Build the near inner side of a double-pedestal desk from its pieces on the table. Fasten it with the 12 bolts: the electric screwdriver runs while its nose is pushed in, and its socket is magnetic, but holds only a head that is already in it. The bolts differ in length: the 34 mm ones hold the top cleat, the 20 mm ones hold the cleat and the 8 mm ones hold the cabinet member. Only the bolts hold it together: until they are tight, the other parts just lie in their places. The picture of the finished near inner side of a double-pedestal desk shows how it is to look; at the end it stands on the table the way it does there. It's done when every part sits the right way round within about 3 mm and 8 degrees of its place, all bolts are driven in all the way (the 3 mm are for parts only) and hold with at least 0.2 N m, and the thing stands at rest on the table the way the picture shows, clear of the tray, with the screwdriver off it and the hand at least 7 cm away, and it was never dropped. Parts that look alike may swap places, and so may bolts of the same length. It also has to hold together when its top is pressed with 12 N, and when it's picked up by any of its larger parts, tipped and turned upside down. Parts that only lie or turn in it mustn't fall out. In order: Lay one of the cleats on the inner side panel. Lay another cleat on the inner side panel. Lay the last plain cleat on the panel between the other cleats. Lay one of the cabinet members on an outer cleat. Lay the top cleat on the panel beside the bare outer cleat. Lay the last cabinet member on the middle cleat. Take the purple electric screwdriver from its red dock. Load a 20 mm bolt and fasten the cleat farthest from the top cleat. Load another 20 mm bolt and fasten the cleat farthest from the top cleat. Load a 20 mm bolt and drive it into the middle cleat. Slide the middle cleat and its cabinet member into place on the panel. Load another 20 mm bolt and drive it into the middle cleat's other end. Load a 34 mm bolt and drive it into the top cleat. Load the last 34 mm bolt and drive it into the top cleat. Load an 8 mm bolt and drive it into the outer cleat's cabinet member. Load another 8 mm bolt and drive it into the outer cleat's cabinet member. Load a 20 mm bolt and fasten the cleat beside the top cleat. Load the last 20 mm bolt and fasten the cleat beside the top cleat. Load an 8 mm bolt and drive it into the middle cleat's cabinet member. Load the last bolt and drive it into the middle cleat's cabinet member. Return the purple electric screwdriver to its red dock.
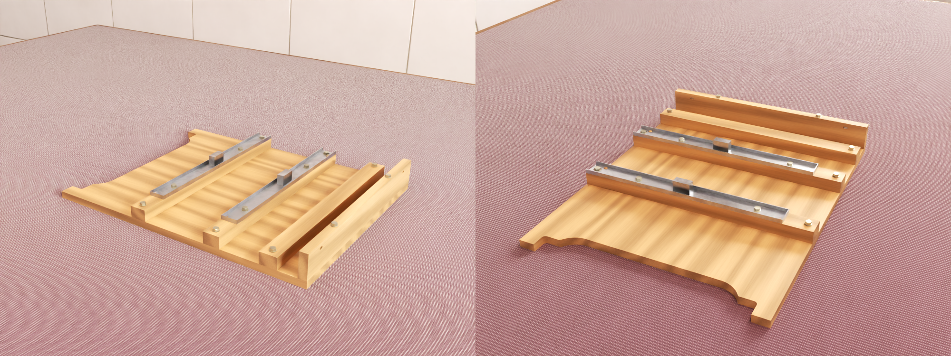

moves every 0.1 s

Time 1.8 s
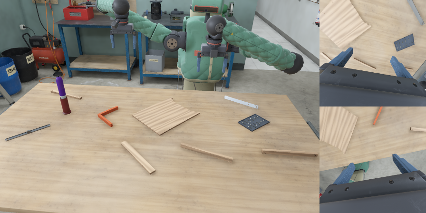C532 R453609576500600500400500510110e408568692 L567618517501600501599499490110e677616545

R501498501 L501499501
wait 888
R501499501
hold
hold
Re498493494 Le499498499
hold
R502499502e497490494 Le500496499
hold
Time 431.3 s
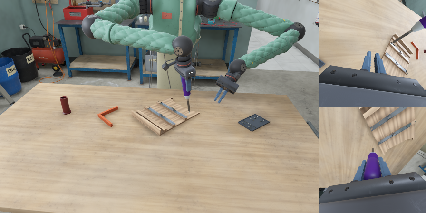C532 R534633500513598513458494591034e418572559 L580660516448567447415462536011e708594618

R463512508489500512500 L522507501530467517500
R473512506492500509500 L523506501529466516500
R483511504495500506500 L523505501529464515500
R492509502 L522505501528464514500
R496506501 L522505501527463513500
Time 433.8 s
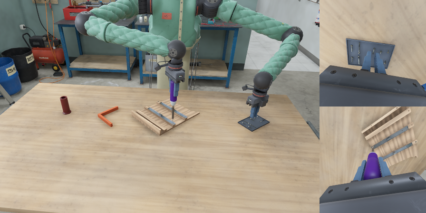C532 R522642502498600499459500591034e411570562 L633685517499600501588500548011e706600617

L500506501500499499500
hold
hold
L499498501
hold
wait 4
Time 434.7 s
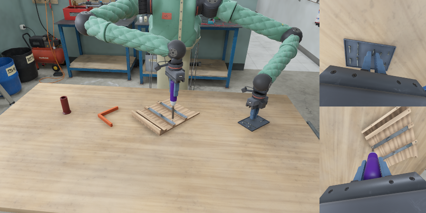C532 R522642502498600499459500591034e411570562 L633687517500600501587500549011e706601617

hold
hold
hold
hold
hold
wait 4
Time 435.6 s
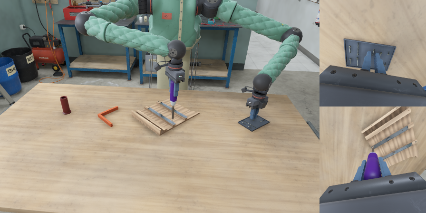C532 R522642502498600499459500591034e411570562 L633687517500600501587500549011e706601617

hold
hold
hold
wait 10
R500499501
R500501501
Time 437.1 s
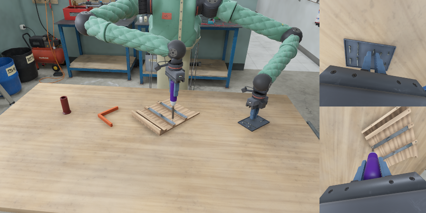C532 R522642502498600499459500591034e411570561 L633687517500600501587500549011e706601617

R501503502
R501504502
R500502502
R499500501
hold
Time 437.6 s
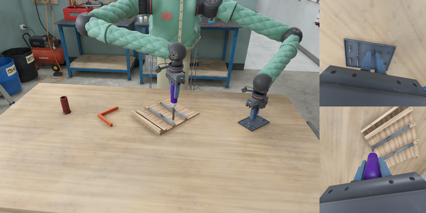C532 R522644503498600499459500591034e411571561 L633687517500600501587500549011e706601617

R499498501
hold
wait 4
R499498501
R500500501
R500502500
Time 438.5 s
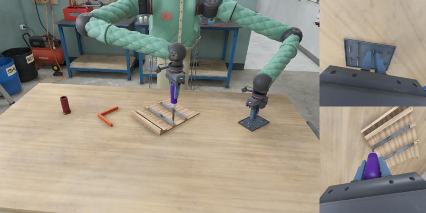C532 R522645502498600499459500591034e412571561 L633687517500600501587500549011e706601617

hold
R499499501
hold
hold
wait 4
R499498501
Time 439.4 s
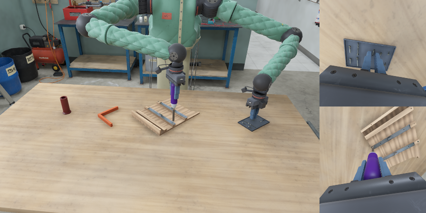C532 R522645502498600499459500591034e412572561 L633687517500600501587500549011e706601617

R499496501
hold
R499495501
hold
hold
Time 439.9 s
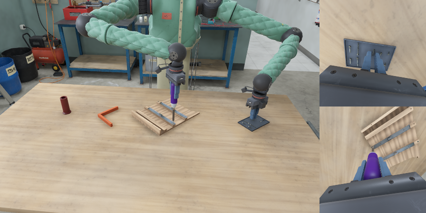C532 R522645502498600499459500591034e412571561 L633687517500600501587500549011e706601617

hold
hold
R499497501
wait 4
R499499501
R500501501
R500501502
hold
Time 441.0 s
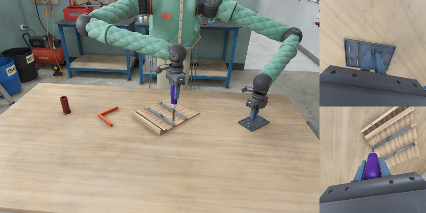C532 R522646502498600499459500591034e412572561 L633687517500600501587500549011e706601617

R499498501
hold
hold
hold
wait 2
R499500501
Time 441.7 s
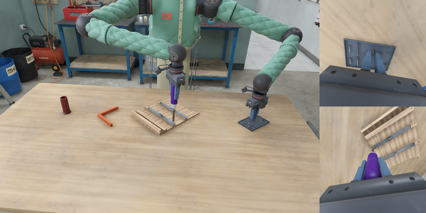C532 R522646502498600499459500591034e412572561 L633687517500600501587500549011e706601617

R499502501
R499504502
R499503502
R499503501
R499503501
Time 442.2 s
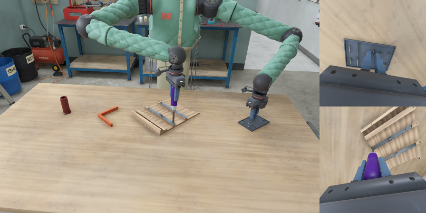C532 R522648502498600499458500591034e412573561 L633687517500600501587500549011e706601617

R499504501
R499504501500500500500
hold
hold
R499502502
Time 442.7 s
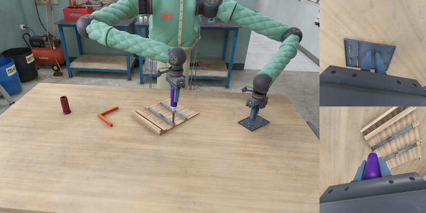C532 R522649502498600499458500591034e412574561 L633687518500600501587500549011e706601617

hold
hold
hold
Re506515499
R499502501
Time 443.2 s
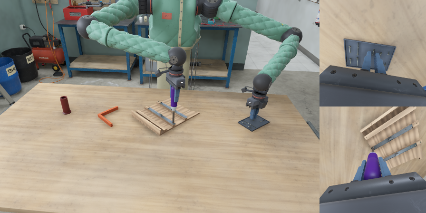C532 R522649502498600499458500591034e412575561 L633687517500600501587500549011e706601617

R499503501
R499503501
hold
hold
R499503502
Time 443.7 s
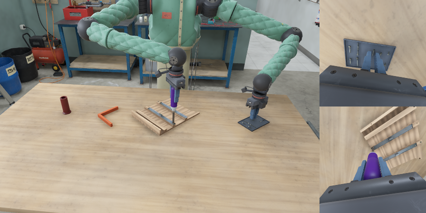C532 R522650502498600500458500591034e412577561 L633687518500600501587500549011e705601617

hold
hold
hold
R499503502
hold
